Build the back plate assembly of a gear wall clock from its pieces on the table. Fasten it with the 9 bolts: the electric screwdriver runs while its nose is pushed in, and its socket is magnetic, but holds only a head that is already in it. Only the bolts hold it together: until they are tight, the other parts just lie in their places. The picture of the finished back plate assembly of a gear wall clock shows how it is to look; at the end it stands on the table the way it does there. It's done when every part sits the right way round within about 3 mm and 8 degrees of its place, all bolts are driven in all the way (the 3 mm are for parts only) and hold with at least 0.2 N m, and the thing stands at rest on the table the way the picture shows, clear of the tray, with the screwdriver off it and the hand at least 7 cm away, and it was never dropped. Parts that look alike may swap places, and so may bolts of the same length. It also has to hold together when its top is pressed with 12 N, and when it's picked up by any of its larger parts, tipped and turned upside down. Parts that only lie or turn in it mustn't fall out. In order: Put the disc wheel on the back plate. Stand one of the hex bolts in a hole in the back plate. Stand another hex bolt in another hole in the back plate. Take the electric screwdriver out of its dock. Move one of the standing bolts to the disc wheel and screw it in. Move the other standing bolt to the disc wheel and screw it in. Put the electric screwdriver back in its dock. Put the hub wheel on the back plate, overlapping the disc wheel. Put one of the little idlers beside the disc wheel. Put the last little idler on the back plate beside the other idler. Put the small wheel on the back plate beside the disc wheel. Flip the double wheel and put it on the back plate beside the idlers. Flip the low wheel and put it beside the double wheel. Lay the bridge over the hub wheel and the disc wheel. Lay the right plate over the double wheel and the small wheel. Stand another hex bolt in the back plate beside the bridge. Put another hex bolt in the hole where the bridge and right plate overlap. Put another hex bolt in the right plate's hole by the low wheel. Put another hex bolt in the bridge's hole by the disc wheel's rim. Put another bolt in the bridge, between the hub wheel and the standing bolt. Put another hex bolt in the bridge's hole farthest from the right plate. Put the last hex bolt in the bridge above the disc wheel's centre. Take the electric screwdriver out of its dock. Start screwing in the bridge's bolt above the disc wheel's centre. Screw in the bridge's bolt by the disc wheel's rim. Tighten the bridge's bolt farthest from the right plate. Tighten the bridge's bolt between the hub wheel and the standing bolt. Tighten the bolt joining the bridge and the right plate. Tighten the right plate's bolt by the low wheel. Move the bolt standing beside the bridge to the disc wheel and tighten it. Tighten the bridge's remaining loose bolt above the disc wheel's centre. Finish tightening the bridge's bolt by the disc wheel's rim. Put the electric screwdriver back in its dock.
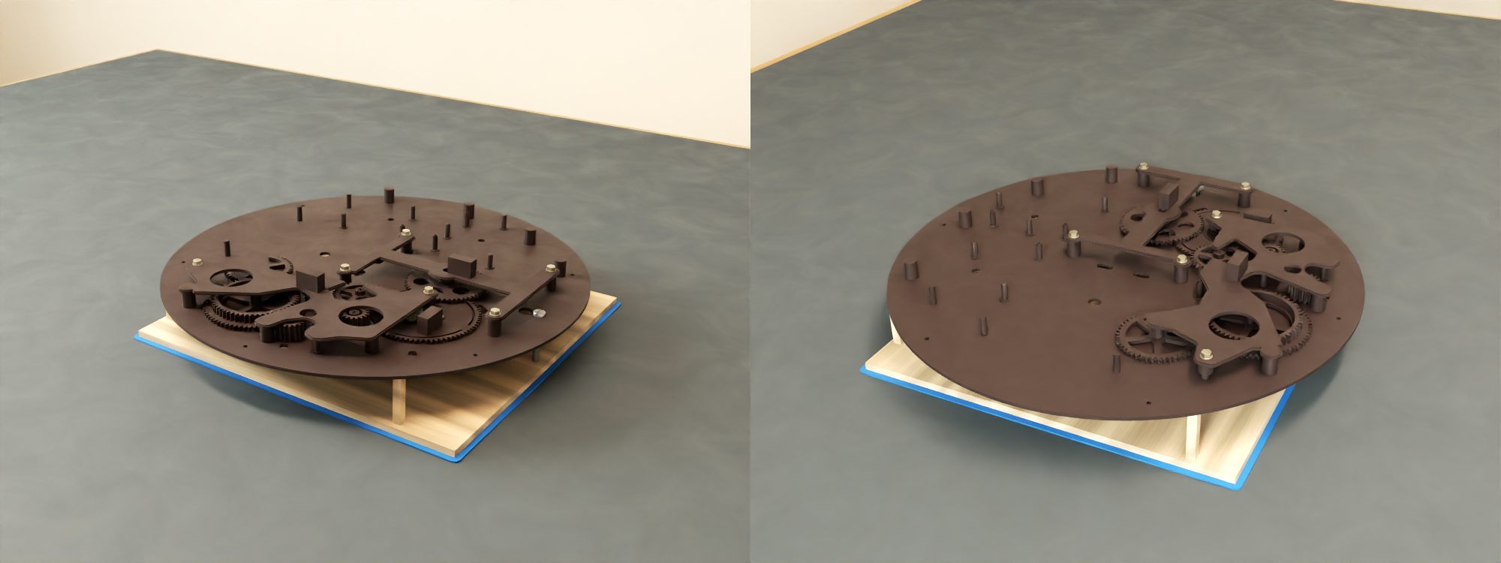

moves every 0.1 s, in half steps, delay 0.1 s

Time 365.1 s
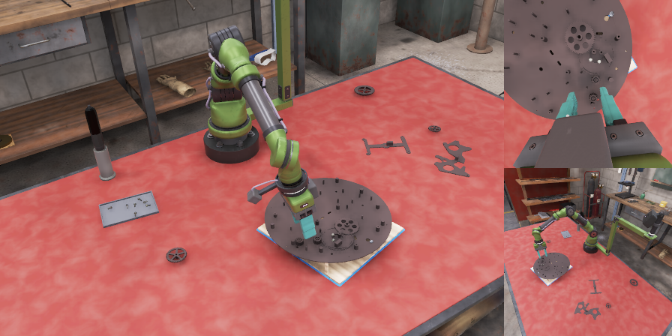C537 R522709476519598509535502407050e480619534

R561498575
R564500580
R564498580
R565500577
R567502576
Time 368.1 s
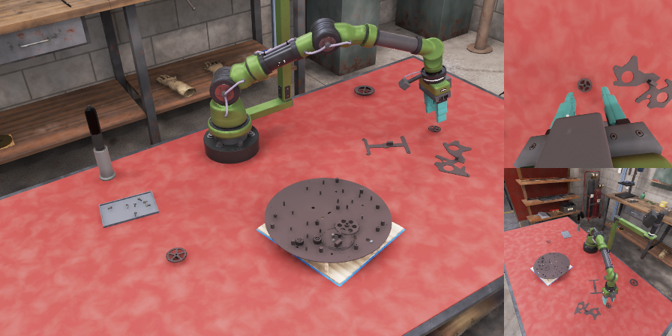C537 R628719601520598506528500404050e541646587

R506520506
hold
hold
hold
hold
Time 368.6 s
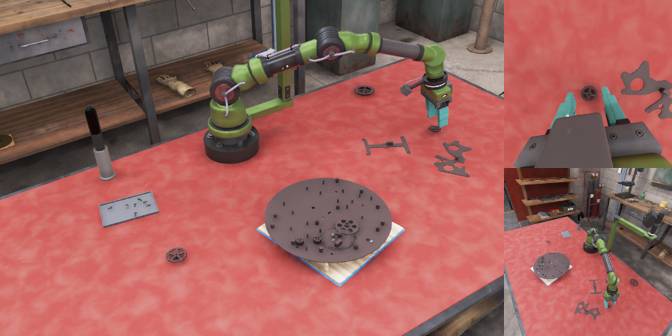C537 R629721601520598506528500404050e542648586

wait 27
R500508500
R500516500
R500524500
R500528500
R502526499
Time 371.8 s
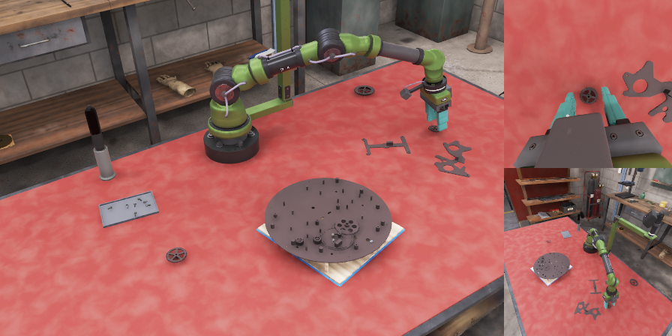C537 R629726601520598506528500404050e543650586

R502520499
R502510499
R500502500
hold
hold
